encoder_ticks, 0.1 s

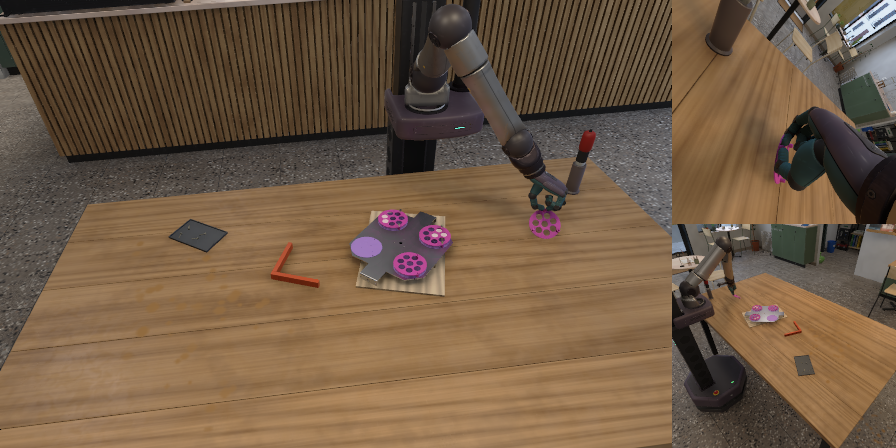R joints 8 52 38 113 2 -4 -70, 459 258 49, 16 -5 -99, 26 97 0, 0, tips 18 36 106, 19 55 108, 7 44 67, -10 42 59, -22 41 54. Torso joints 669. Base. Camera 1454 -401 877, -78 5 -62, 10 99 -4
2136,2635,2481,3333,2076,2007,1255,0,18,36,106,19,55,108,7,44,67,-10,42,59,-22,41,54,669,0,0,2048

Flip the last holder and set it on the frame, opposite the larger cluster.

2196,2665,2528,3254,2090,2193,1275,0,18,39,105,20,52,106,7,44,67,-10,42,59,-21,41,54,669,0,0,2048
